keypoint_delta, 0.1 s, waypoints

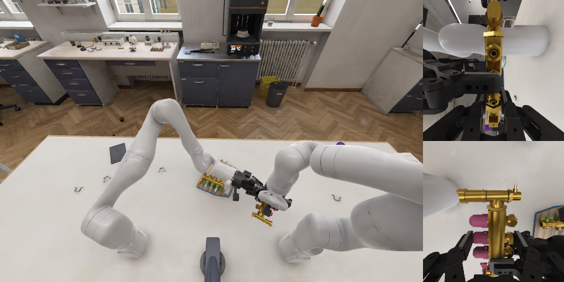R 225 652 264, 0 100 1, -86 -1 51, 69. L 228 662 308, 85 0 -52, 0 100 0, 23. Camera 826, 0 73 68, 100 0 0

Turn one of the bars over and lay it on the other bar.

R500501499492499506509499496 L500499500500518501499480500
